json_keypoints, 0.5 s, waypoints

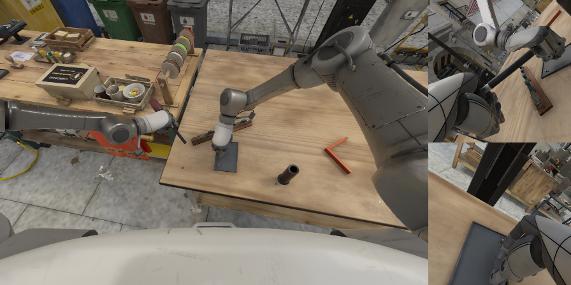R 481 -38 22, 0 0 -100, -92 39 0, 0, tips 19 46 123, 19 57 124, 7 48 68, -11 45 61. L 564 170 90, 42 -23 -88, -40 82 -41, 0, tips 23 -68 112, 22 -45 68, 5 -43 69, -11 -41 63. Base. Head 0 58. Camera 126 2 678, 53 0 -85, 0 -100 0
{"right": {"points": [481.6, -38.1, 141.5, 490.4, -42.4, 21.5, 472.0, -34.6, 21.5], "thumb": [18.8, 45.6, 122.8], "index": [19.5, 57.0, 123.6], "middle": [7.2, 47.9, 68.4], "ring": [-10.7, 45.3, 61.0]}, "left": {"points": [513.6, 197.8, 195.0, 560.4, 177.8, 85.8, 568.4, 161.5, 94.1], "thumb": [23.5, -68.5, 112.5], "index": [21.9, -45.2, 68.4], "middle": [5.4, -43.4, 69.0], "ring": [-11.2, -40.8, 63.5]}, "base": [0.0, 0.0, 0.000], "head": [0.000, 1.013]}

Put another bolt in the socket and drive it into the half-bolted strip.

{"right": {"points": [478.8, -39.0, 149.5, 488.6, -42.7, 29.5, 469.8, -34.3, 29.5], "thumb": [19.6, 52.1, 120.0], "index": [20.5, 50.8, 120.8], "middle": [7.2, 48.4, 67.9], "ring": [-10.6, 46.1, 60.6]}, "left": {"points": [516.5, 192.3, 195.3, 562.4, 171.8, 85.8, 570.4, 155.5, 94.1], "thumb": [24.4, -70.9, 110.8], "index": [22.1, -44.4, 67.4], "middle": [5.6, -50.3, 64.7], "ring": [-10.6, -43.6, 61.2]}, "base": [0.1, 0.5, 0.000]}
